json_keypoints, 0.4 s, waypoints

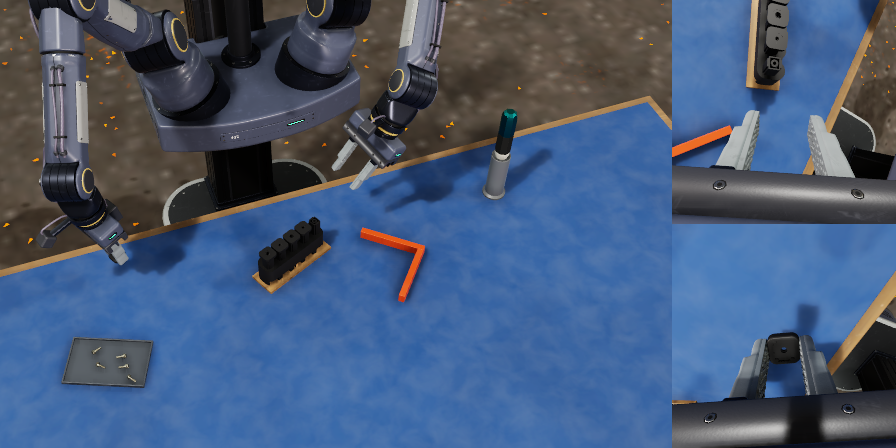R 435 -385 82, -1 20 -98, -90 -43 -8, 26. L 462 69 160, -2 -53 -85, -89 -37 25, 42. Base. Camera 1579 -388 1469, -59 23 -77, 35 94 1
{"right": {"points": [436.8, -409.2, 199.5, 456.2, -375.3, 83.7, 414.5, -395.5, 80.1]}, "left": {"points": [464.5, 132.9, 261.9, 434.6, 57.8, 168.0, 489.8, 80.8, 152.4]}, "base": [0.0, 0.0, 0.000]}

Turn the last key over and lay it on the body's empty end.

{"right": {"points": [442.5, -356.3, 206.7, 449.2, -279.0, 114.6, 433.2, -288.7, 107.5]}, "left": {"points": [458.2, 123.1, 224.8, 429.2, 13.2, 175.5, 483.6, 27.7, 150.0]}}
